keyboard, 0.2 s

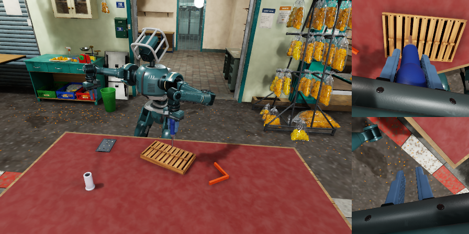R -574 590 1393, 0 100 0, -63 0 -78, 20. L 3 605 1008, 0 100 0, -80 0 60, 36. Base. Camera 1625, 1 47 88, 100 -3 0

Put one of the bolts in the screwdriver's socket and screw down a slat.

L> x36 B -3 12 2.5
